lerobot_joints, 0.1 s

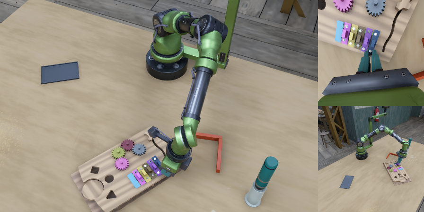R joints -54 56 -44 75 -132 -79 126, 458 205 46, -1 -22 -98, -100 3 0, 10. Camera 936 397 993, -57 -26 -78, -42 91 0
{"j1.pos": -53.8, "j2.pos": 56.1, "j3.pos": -44.0, "j4.pos": 74.6, "j5.pos": -131.7, "j6.pos": -79.2, "j7.pos": 126.1, "grip.pos": 11}

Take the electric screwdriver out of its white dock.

{"j1.pos": -53.8, "j2.pos": 56.1, "j3.pos": -44.0, "j4.pos": 74.6, "j5.pos": -131.7, "j6.pos": -79.2, "j7.pos": 126.1, "grip.pos": 11}
